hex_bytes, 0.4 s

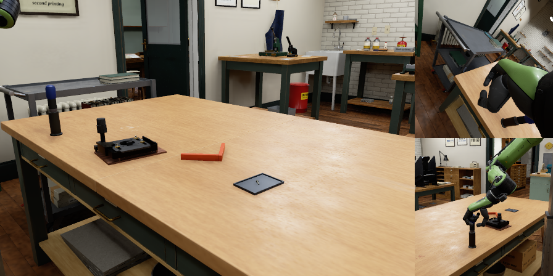R -929 152 1386, 7 99 10, 30 -12 95, 4, tips 17 33 106, 18 61 108, 6 43 74, -10 40 66. Base. Camera 389, 0 29 96, 100 1 0

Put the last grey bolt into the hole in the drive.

6CC8788577AA7DF8BEF4C8008008008008008008008008008008008008008008AE
